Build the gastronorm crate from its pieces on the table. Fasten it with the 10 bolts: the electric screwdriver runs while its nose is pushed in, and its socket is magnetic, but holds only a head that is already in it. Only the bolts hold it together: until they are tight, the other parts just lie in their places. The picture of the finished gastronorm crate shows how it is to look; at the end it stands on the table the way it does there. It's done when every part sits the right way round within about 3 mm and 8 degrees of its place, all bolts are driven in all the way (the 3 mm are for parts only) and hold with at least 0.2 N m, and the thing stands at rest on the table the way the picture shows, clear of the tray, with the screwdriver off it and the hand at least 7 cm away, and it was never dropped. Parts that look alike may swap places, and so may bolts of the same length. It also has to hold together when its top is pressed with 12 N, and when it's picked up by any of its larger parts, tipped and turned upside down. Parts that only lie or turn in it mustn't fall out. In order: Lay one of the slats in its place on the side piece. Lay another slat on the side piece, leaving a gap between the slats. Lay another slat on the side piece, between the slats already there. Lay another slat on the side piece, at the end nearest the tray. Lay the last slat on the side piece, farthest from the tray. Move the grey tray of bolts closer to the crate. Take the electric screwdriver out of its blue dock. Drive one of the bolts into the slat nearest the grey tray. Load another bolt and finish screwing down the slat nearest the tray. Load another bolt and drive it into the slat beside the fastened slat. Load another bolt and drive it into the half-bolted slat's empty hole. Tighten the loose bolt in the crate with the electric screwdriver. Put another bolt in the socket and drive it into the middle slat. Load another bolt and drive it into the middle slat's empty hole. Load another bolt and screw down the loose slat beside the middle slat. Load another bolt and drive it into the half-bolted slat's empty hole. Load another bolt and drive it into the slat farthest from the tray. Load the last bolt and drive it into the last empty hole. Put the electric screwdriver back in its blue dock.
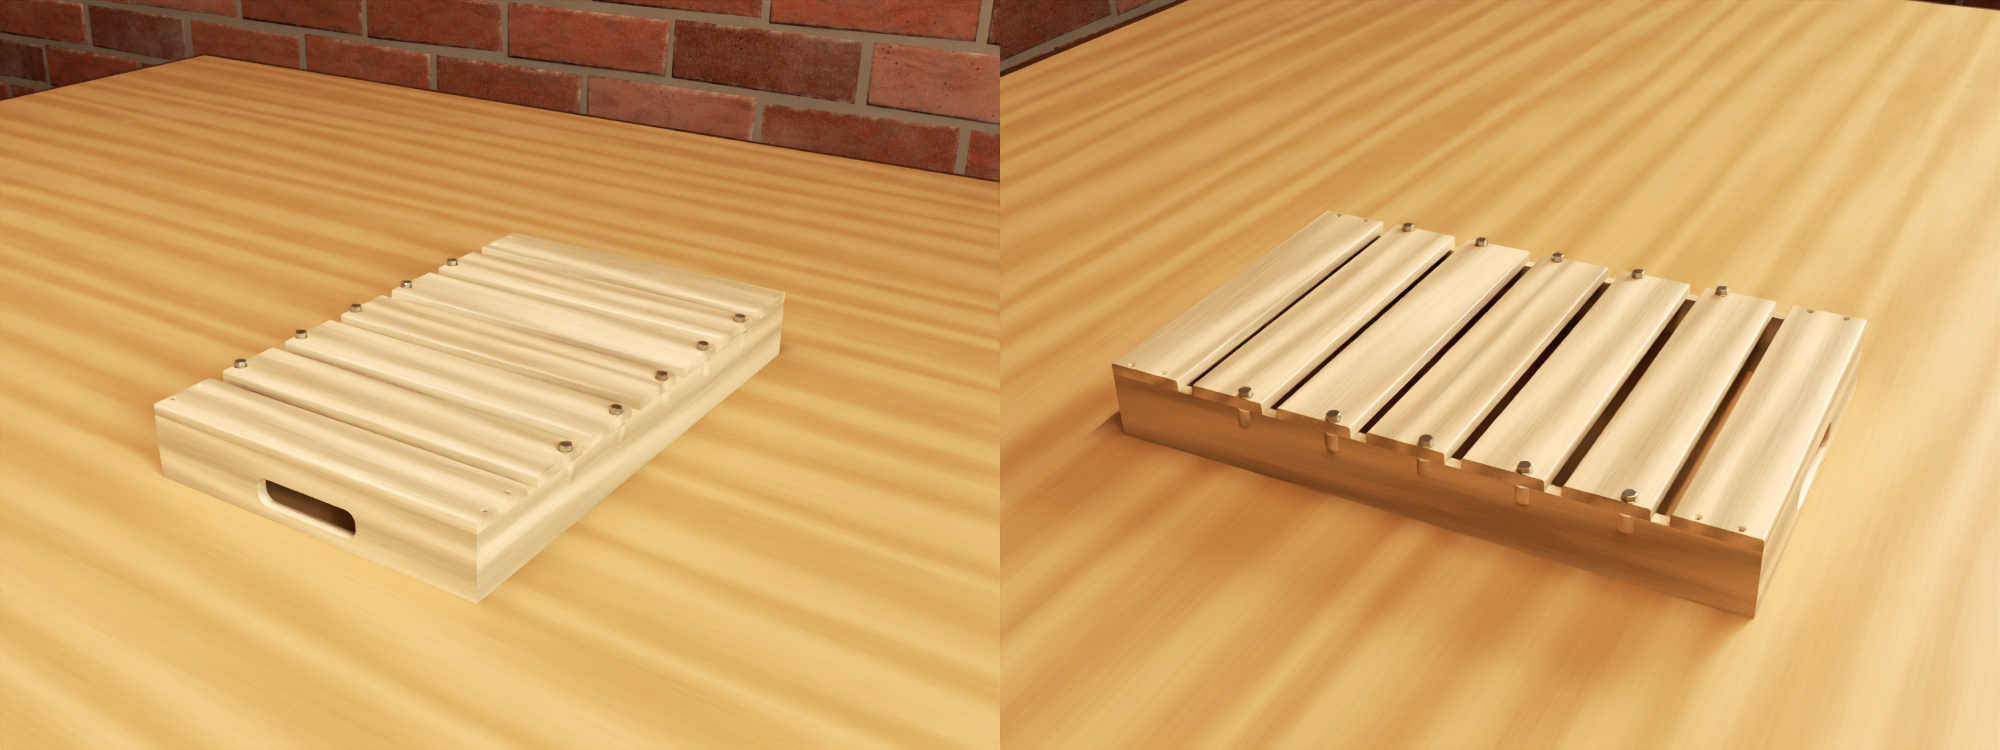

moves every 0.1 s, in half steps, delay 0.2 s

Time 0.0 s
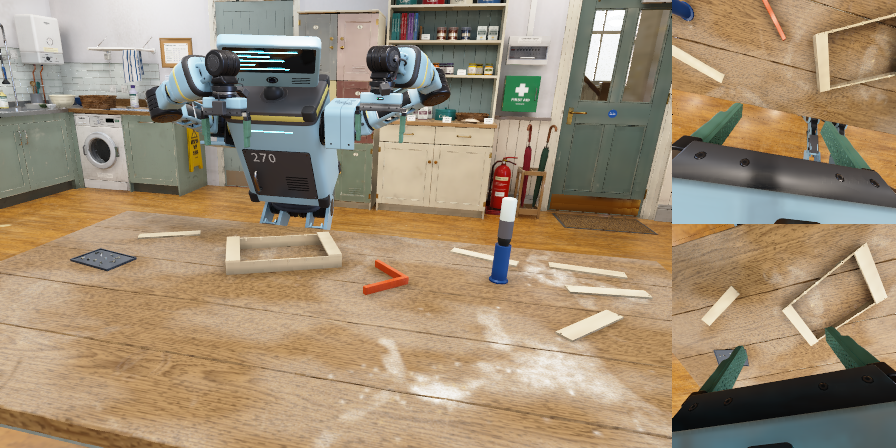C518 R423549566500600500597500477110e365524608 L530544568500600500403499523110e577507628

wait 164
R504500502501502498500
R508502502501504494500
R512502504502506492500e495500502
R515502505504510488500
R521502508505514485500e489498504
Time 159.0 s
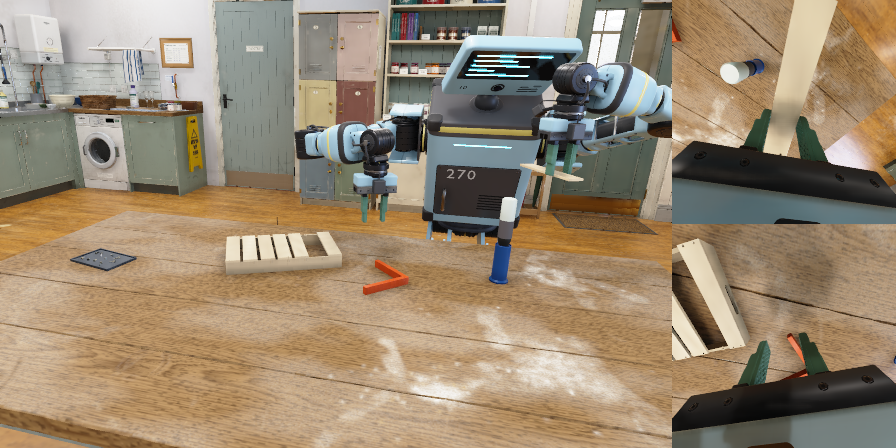C518 R526596546499600501598500521041e479552606 L633554514500600500598500520036e706519532

hold
hold
B500498500
B500496500
B500494500
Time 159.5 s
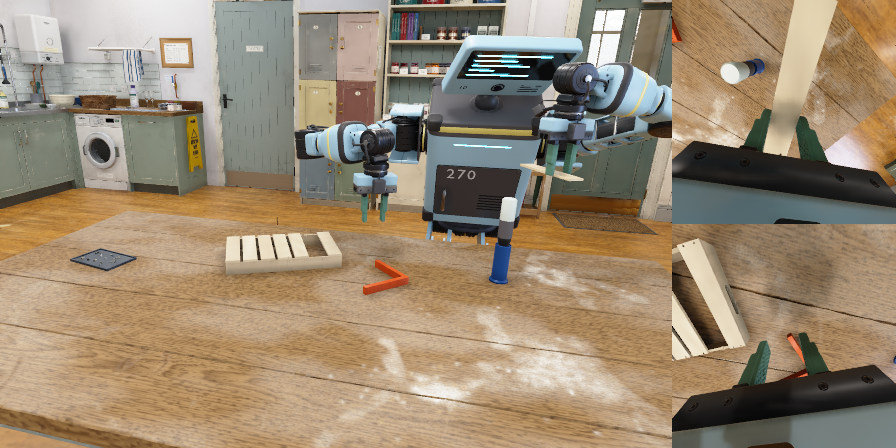C518 R526596546499600500598501521041e479552606 L633555514500600500598500520036e706519532

B500492500
B500489500
B500487500
B500485500
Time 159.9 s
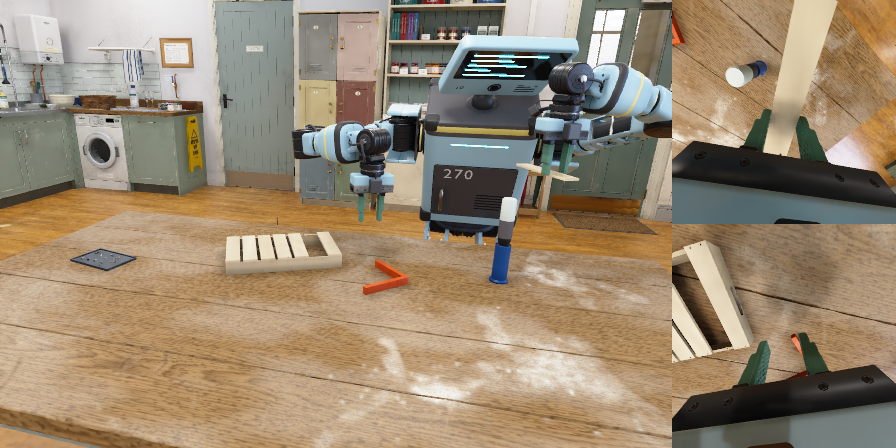C518 R524596546499600501598501521041e477552606 L630555515500600500598500521036e704519532

B500483500
B501480500
B501478500
B500477500
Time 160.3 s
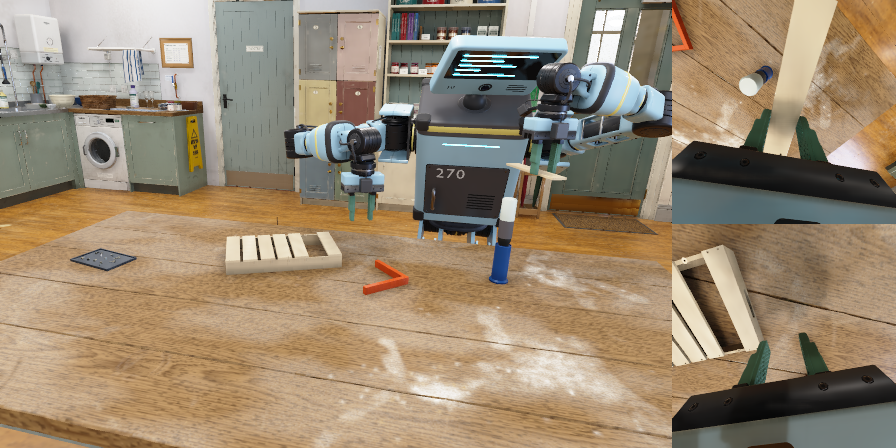C518 R517596548499600500598501521041e471552608 L624555517500600500598500520036e697519534

B500475500
L501498503 B500473500
B500471500
B500469500
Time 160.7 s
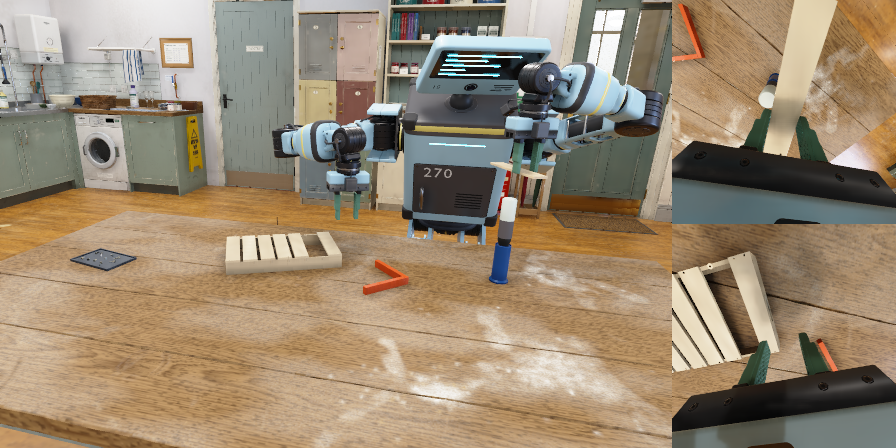C518 R507596550499600500598501521041e461552610 L613555519500600500598500520036e687519536

B501468499
B501467499
B500466500
B500464500
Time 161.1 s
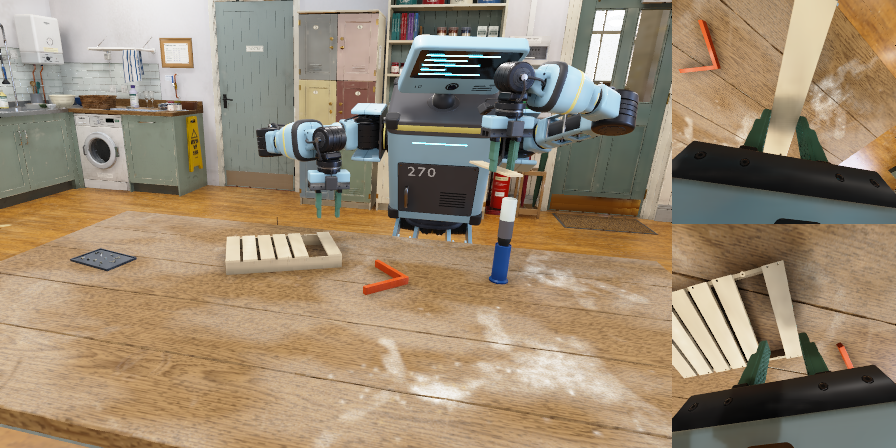C518 R493596553499600500598501521041e448552613 L600554522500600500598500520036e674519539

R500500500 B500463500
B501462500
B501462500
B500461500
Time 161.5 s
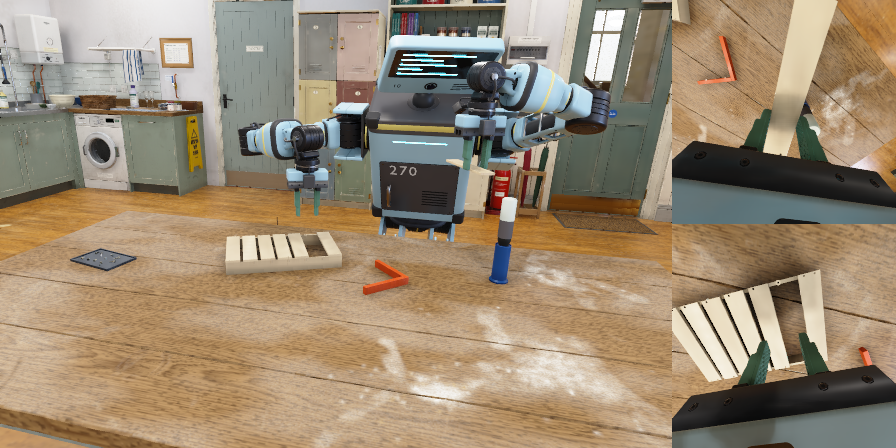C518 R478596557499600500598501521041e433552617 L584554526500600500598500520036e659519542

L500500500 B500461500
B501460500
B501460500
B500460500
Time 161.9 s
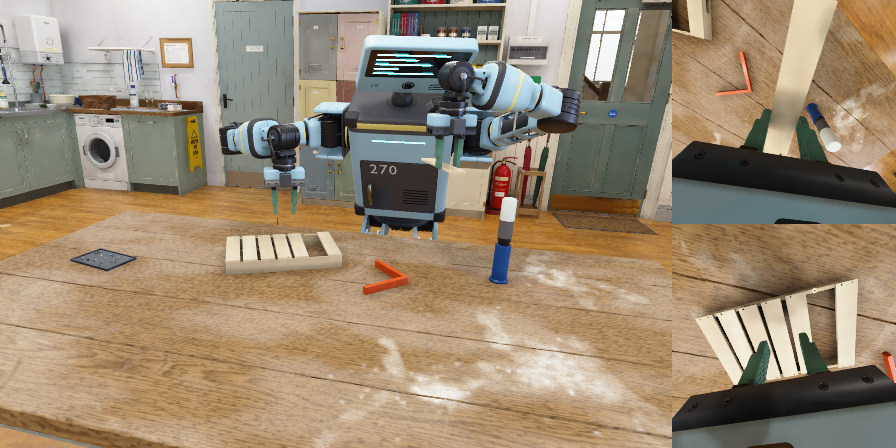C518 R461596560499600500598501521041e416552620 L568554530500600500598500520036e643519546

B500460500
B500460500
B501460499
B501460499
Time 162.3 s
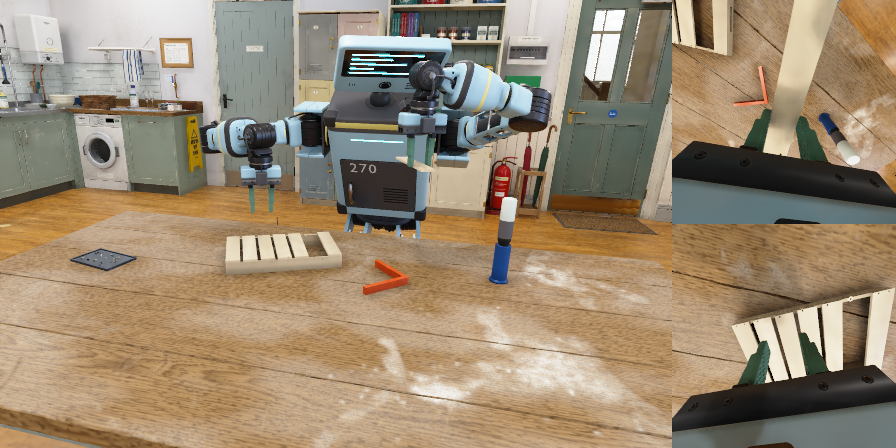C518 R444596564499600500598501521041e399552624 L551554533500600500598500520036e625519550

B500461500
B500462500
B500463500
B501464500
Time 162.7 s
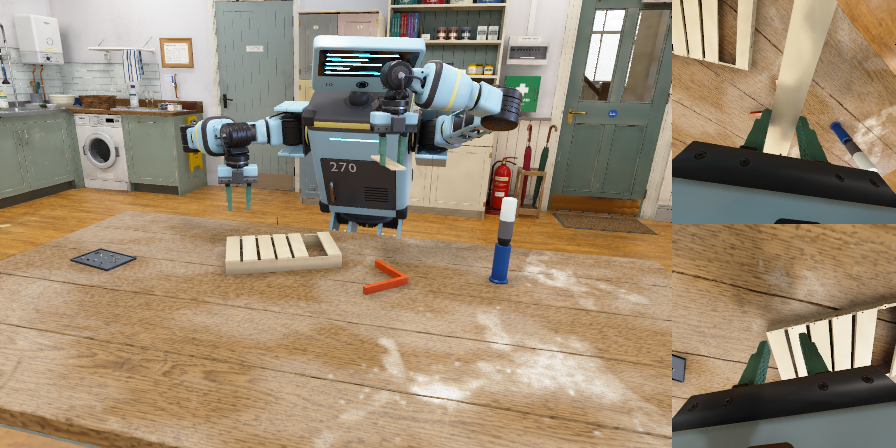C518 R427596568499600501598500521041e382552628 L533555537500600500598500520036e608519554

B501465500
B500467500
B500468500
B500469500
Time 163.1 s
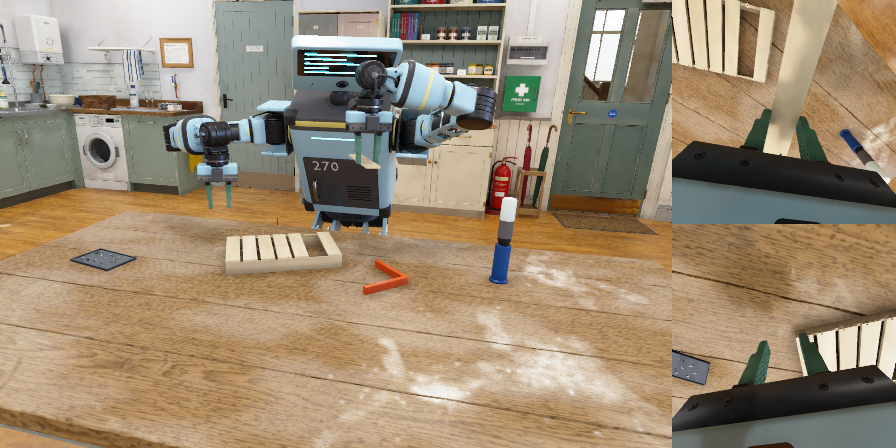C518 R411596572499600501598500521041e367552632 L518555540500600500598500520036e593519557

B501470500
B501472500
B500474500
B500476500
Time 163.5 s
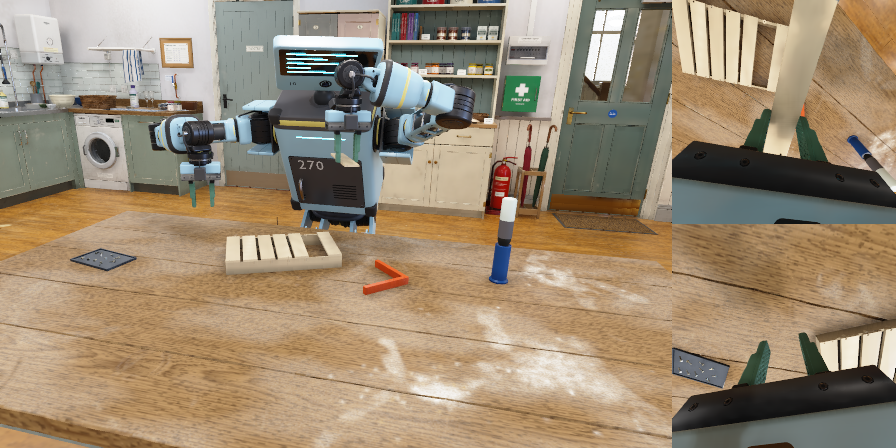C518 R398596575499600500598500521041e353552635 L505554544500600500598500520036e579519560

B500478500
B500480500
B500482500
B500484499
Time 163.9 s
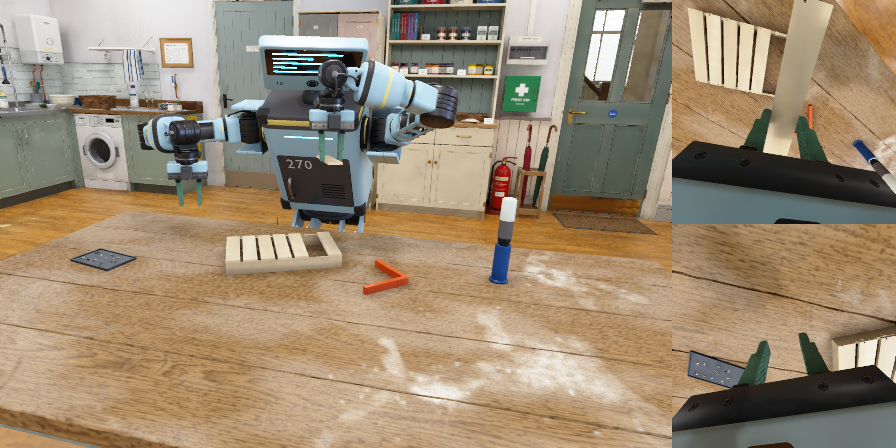C518 R389596577499600500598500521041e343552637 L495554546500600500598500520036e569519563

B500486499
B500488500
B500491501
B500493500
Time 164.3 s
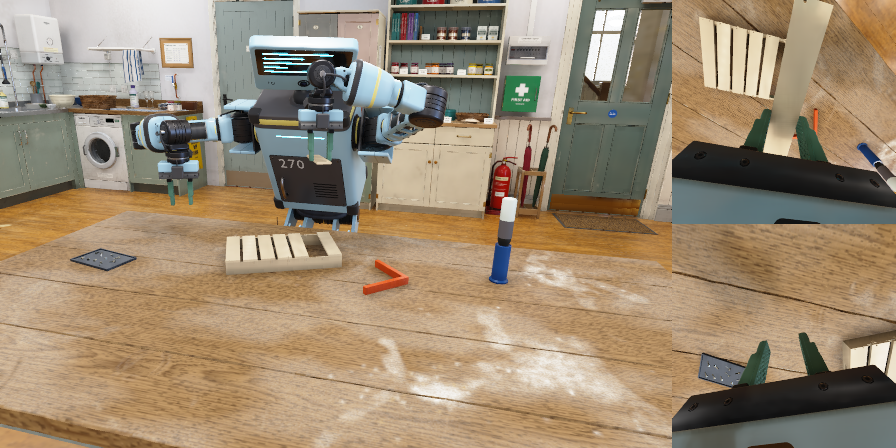C518 R382596579499600500598500521041e336552639 L488554547500600500598500520036e562519564

B501495500
hold
hold
hold
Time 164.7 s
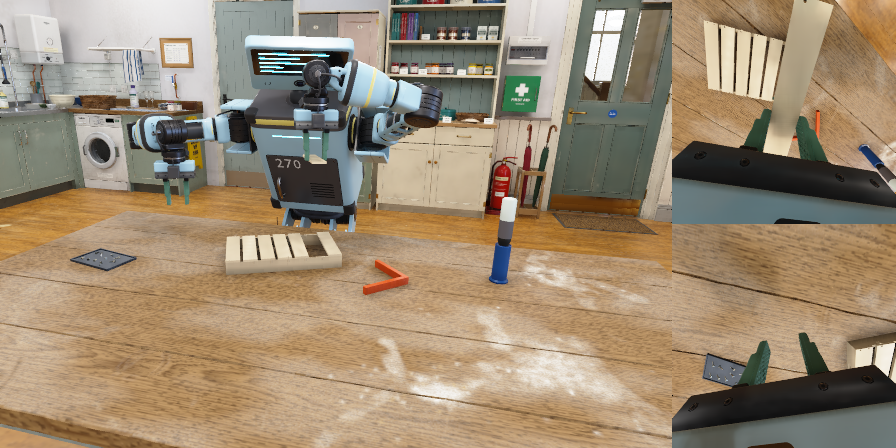C518 R379596579499600500598500521041e333552640 L486554548500600500598500520036e559519565

hold
hold
hold
hold
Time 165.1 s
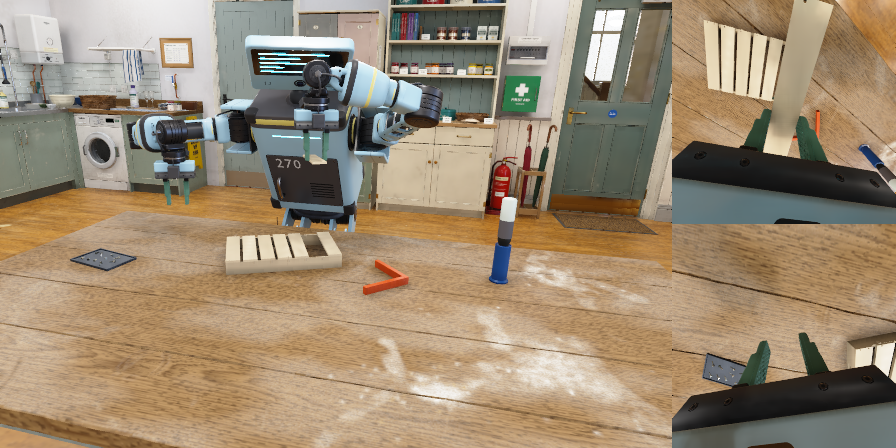C518 R379596579499600500598501521041e333552639 L486554548500600500598500520036e559519565

hold
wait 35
L500516500
L500538500
L500562500
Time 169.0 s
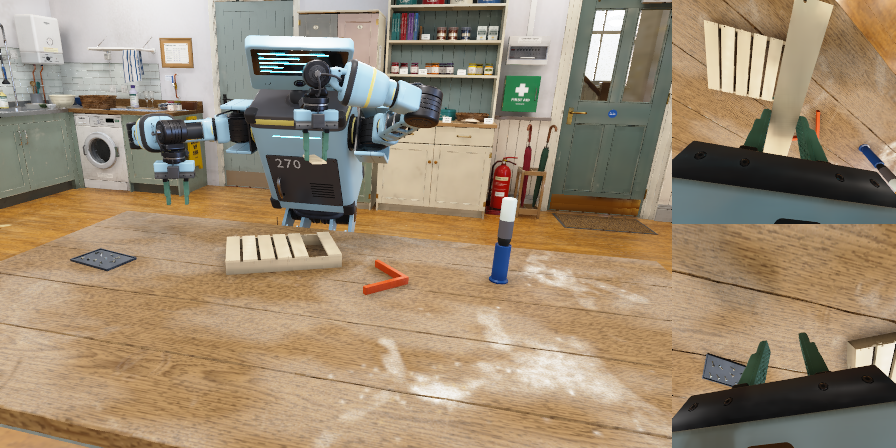C518 R379596579499600500598501521041e332552639 L486555548500600500598500520036e559519565

L498580499
L498596499e510540494
L500606500
L500608500
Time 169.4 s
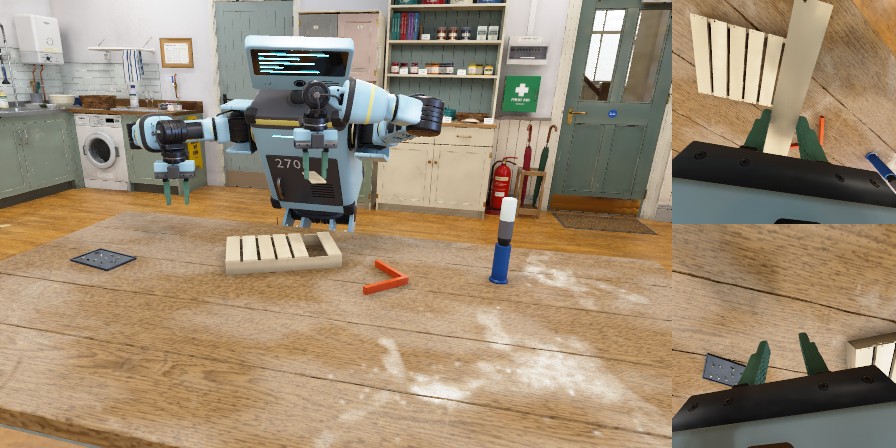C518 R379596579499600500598501521041e332552639 L486570548500600500598500520036e560526563

L498606499
L500600500500498500500e503542495
Re502494501 L500588500
L499566502e499530497
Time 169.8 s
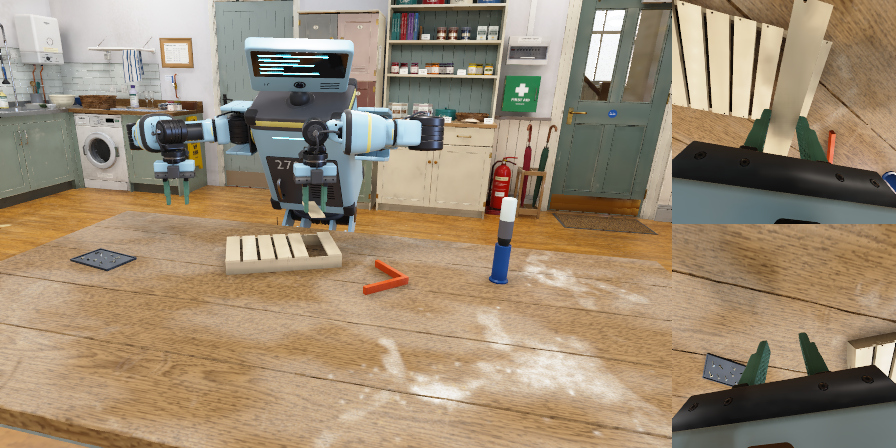C518 R379596579499600500598501521041e332552639 L485593548500600501598500520036e561537562

Re500494500 L497546501
L501532503
L499506497
hold
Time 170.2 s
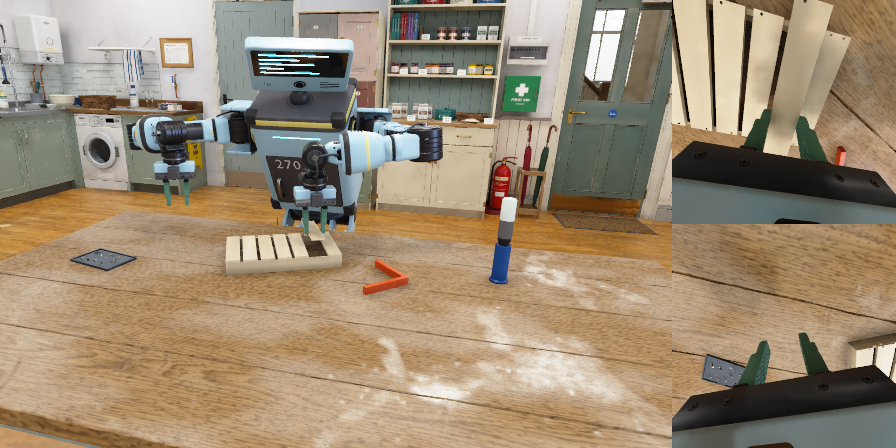C518 R379596579499600500598501521041e332552639 L485606548500600501598500521036e561544561

hold
hold
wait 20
L500510496
L501526489502498501500
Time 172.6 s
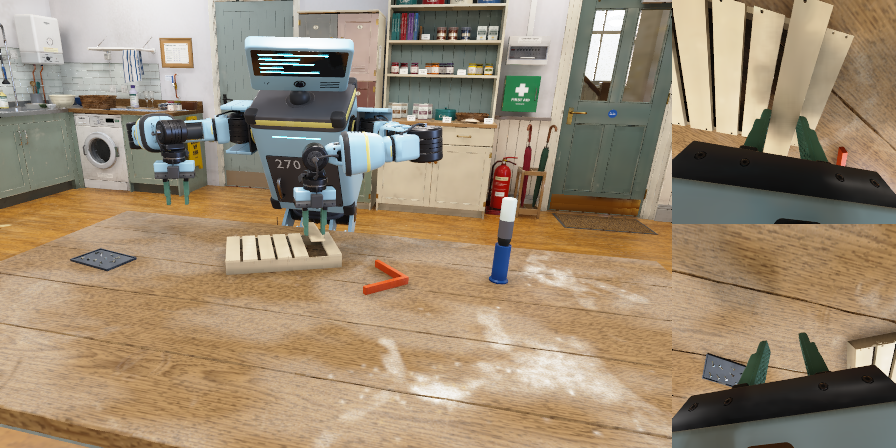C518 R379596579499600500598501521041e332552639 L485607548500600500598500521036e561544561

L504532488504498500500
L503526490
L500522496
L501518498
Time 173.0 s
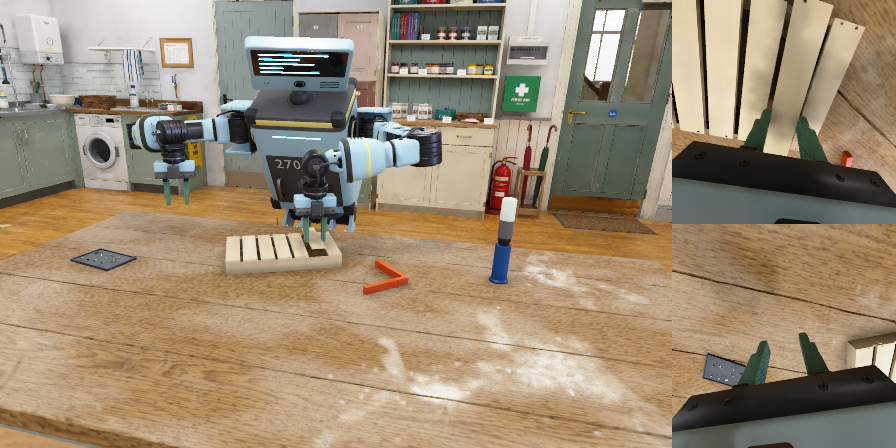C518 R379596579499600501598501521041e332552639 L486612546500600503598499522036e561546561

L500512500
hold
hold
hold
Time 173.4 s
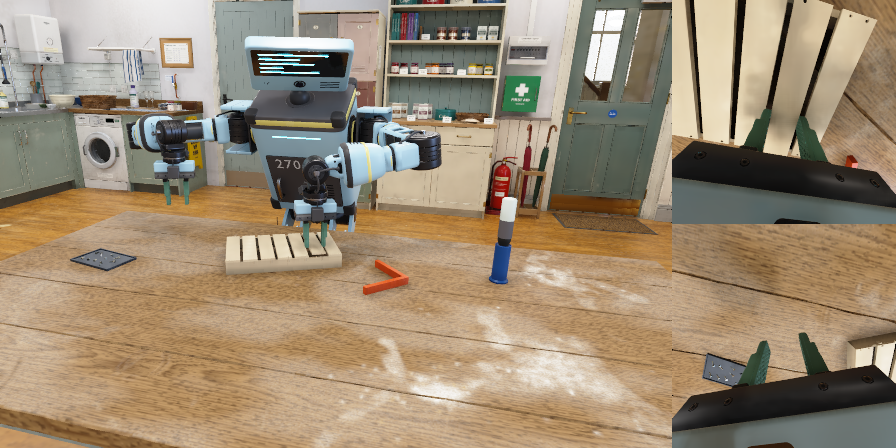C518 R379596579499600500598501521041e332552639 L486615545500600502598499522036e560548561

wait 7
L500500500500500500514
L500500500500500500505
hold
hold
hold
hold
hold
hold
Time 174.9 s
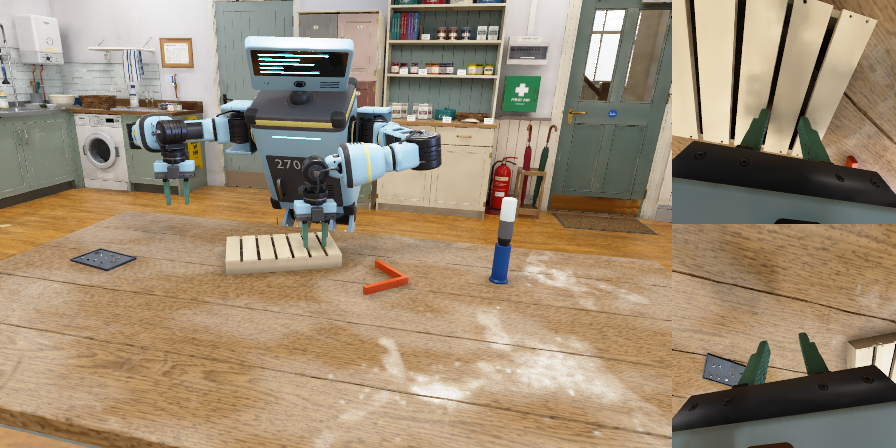C518 R379596579499600500598501521041e332552639 L486615546500600502598499522041e560549561

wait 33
R498500499500504500540 L503498499500498500500
R491502491500516500540 L507488499500490500500
R480504481500530500540 L513480500500480500500
R471506469500544500540 L524478501500464500500
R462506460500556500533 L536478500500448500500
R459506457500564500500 L542478501498438499500e538484517
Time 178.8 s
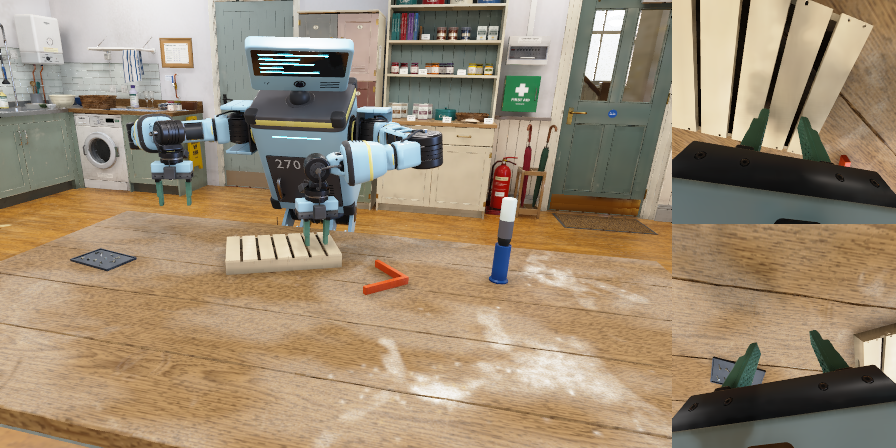C518 R377597577499600501600500509077e333552639 L487613545500600502596499529041e562548561

R458508454500568500500 L544478502499436497500
R456508453499568502500 L546478503501436498500
R456508453499568502500 L547480501501434498500
R460506455498568499500 L545478500500434500500
